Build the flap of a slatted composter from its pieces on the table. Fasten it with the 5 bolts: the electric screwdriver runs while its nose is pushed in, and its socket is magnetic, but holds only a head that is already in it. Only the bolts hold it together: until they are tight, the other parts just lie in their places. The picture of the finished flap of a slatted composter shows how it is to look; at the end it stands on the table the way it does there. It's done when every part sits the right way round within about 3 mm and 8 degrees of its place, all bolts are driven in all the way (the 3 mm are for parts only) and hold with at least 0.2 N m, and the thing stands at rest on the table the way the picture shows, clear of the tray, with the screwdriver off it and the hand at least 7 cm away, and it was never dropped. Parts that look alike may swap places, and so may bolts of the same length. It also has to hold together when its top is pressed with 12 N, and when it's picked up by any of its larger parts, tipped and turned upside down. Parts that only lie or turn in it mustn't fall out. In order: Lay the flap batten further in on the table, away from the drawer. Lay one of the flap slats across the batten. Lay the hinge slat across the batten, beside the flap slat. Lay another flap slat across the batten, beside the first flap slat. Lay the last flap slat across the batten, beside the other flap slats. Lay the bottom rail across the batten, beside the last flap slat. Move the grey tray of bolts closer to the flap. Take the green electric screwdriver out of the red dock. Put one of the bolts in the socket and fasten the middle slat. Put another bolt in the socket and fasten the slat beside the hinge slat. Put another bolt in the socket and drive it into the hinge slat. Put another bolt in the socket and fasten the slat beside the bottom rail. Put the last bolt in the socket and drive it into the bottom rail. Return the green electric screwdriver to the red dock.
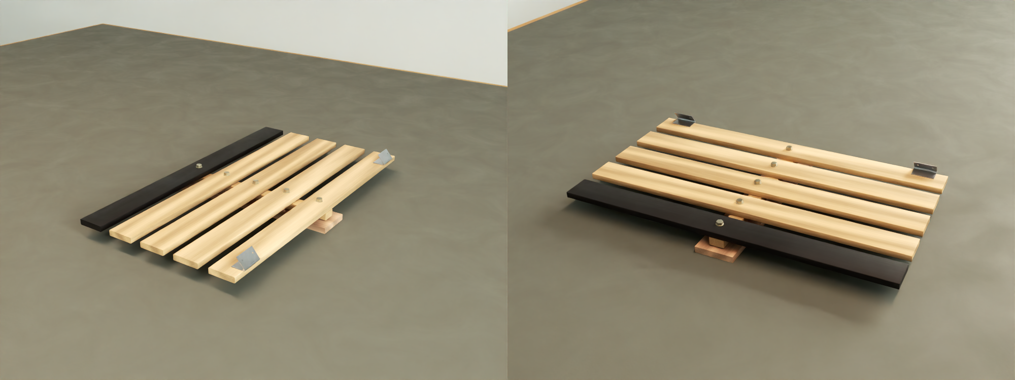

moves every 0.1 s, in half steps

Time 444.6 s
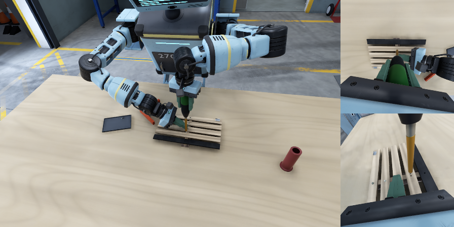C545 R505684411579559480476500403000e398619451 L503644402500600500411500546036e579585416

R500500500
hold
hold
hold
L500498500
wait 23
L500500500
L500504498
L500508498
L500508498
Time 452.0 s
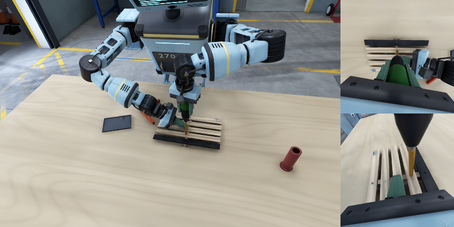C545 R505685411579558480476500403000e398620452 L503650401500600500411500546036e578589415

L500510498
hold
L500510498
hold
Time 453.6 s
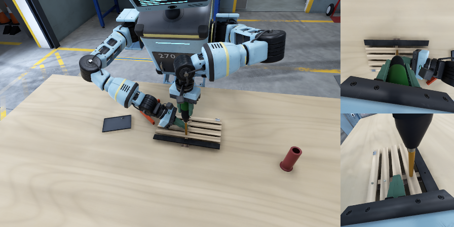C545 R505685411579558480476500403000e398620452 L503651402500600499411500546036e578589415

L500510498
hold
hold
L500510498
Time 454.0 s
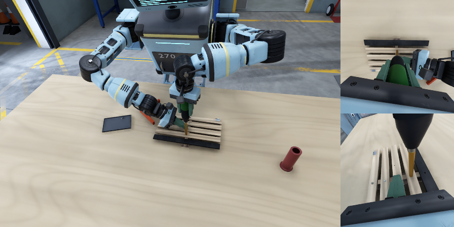C545 R505685411579558480476500403000e398620452 L503651401500600500411500546036e578589415

hold
hold
hold
hold
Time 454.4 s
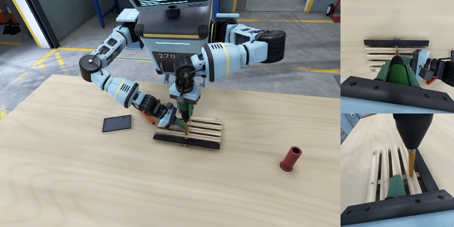C545 R505685411579558480476500403000e398620452 L503651401500600500411500546036e578589415

hold
L500510500
hold
hold
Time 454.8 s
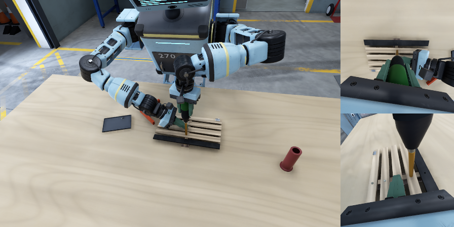C545 R505685411579558480476500403000e398620452 L503651402500600499411500546036e578589415

hold
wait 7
L502508498
L502498498
L500484498
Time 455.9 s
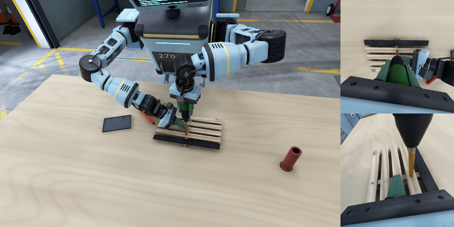C545 R505685411579558480476500403000e398620452 L503650401500600500411500546036e579589415

L500472500
R498510500503500504514 L500460500
R496492503501500504506 L500460500
R489470504500500502505 L500468498
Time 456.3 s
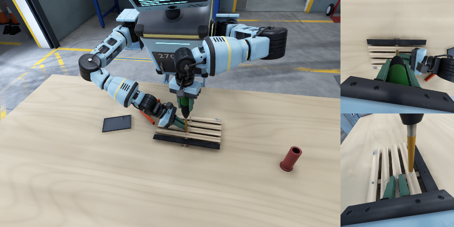C545 R504683411578559480476500403004e398618451 L503643401500600500411500546036e579586416

R463450508500498502500 L498480498
R434450517501492504504
R431464522501476506500 L498498502
R440482527502458510500
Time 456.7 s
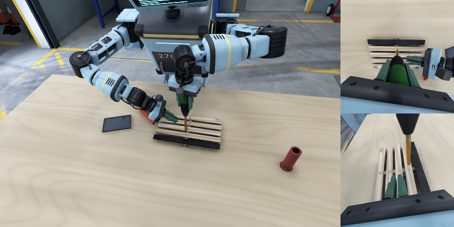C545 R491674415578562490487500401005e387618459 L503642402500600500411500546036e579585416

R448490527502446512503e485546521
R450496527500436512500
R450502527498428513500
R454504526496426515500
